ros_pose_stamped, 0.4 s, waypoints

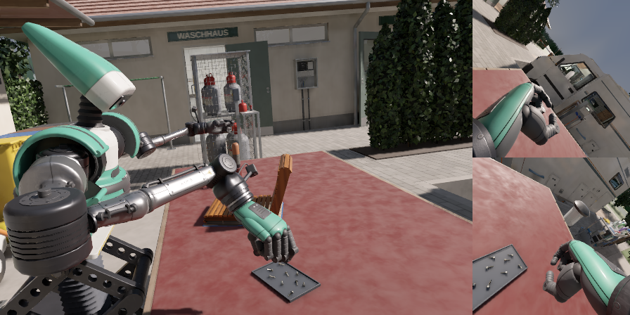R 489 -339 110, 1 0 -100, 75 -66 1, 5, tips 18 33 107, 18 62 108, 6 43 74, -10 40 66, -21 39 59. L 547 686 283, 70 -71 0, -71 -70 0, 5, tips 18 -32 107, 18 -62 108, 6 -43 74, -10 -40 66, -21 -39 60. Base. Camera 361 -936 481, 11 97 -22, 99 -14 -9
right_pose: {position: {x: 0.4893, y: -0.3393, z: 0.1104}, orientation: {x: 0.912, y: 0.411, z: 0.006, w: 0.003}}
right_gripper: {position: 0.0048}
right_thumb: {thumb_x: 0.0179, thumb_y: 0.0327, thumb_z: 0.1069}
right_index: {index_x: 0.0178, index_y: 0.0616, index_z: 0.1082}
right_middle: {middle_x: 0.0065, middle_y: 0.0433, middle_z: 0.0738}
right_ring: {ring_x: -0.0099, ring_y: 0.0399, ring_z: 0.0662}
right_little: {little_x: -0.0214, little_y: 0.0389, little_z: 0.0594}
left_pose: {position: {x: 0.5474, y: 0.6855, z: 0.2828}, orientation: {x: 0.653, y: -0.273, z: 0.652, w: 0.273}}
left_gripper: {position: 0.0051}
left_thumb: {thumb_x: 0.0179, thumb_y: -0.0325, thumb_z: 0.1067}
left_index: {index_x: 0.0182, index_y: -0.0622, index_z: 0.1079}
left_middle: {middle_x: 0.0060, middle_y: -0.0430, middle_z: 0.0740}
left_ring: {ring_x: -0.0099, ring_y: -0.0402, ring_z: 0.0658}
left_little: {little_x: -0.0211, little_y: -0.0387, little_z: 0.0600}
base: {forward: 0.0000, left: 0.0000, turn_left: 0.000}

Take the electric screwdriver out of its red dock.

right_gripper: {position: 0.0046}
right_thumb: {thumb_x: 0.0179, thumb_y: 0.0328, thumb_z: 0.1069}
right_index: {index_x: 0.0182, index_y: 0.0618, index_z: 0.1078}
right_middle: {middle_x: 0.0064, middle_y: 0.0434, middle_z: 0.0740}
right_ring: {ring_x: -0.0099, ring_y: 0.0398, ring_z: 0.0662}
right_little: {little_x: -0.0215, little_y: 0.0389, little_z: 0.0589}
left_pose: {position: {x: 0.5437, y: 0.6153, z: 0.1842}, orientation: {x: 0.653, y: -0.273, z: 0.652, w: 0.273}}
left_gripper: {position: 0.0053}
left_thumb: {thumb_x: 0.0178, thumb_y: -0.0319, thumb_z: 0.1067}
left_index: {index_x: 0.0182, index_y: -0.0620, index_z: 0.1078}
left_middle: {middle_x: 0.0060, middle_y: -0.0434, middle_z: 0.0744}
left_little: {little_x: -0.0209, little_y: -0.0387, little_z: 0.0600}
base: {forward: -0.0001, left: -0.0001, turn_left: 0.000}
